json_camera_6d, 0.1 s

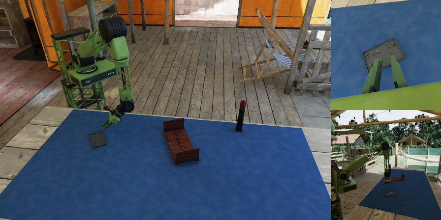R -410 122 1682, -69 67 26, -21 -53 82, 24. Base. Camera 1097, -3 -83 -56
{"arm": {"position": [-0.410, 0.122, 1.682], "rotation": [-0.688, -0.514, -0.512, -0.213, -0.533, 0.819], "gripper": 0.024}, "base": [0.000, 0.000, 0.000]}

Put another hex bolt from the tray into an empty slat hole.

{"arm": {"position": [-0.454, 0.128, 1.700], "rotation": [-0.591, -0.575, -0.565, -0.256, -0.531, 0.808], "gripper": 0.024}, "base": [0.000, 0.000, 0.000]}
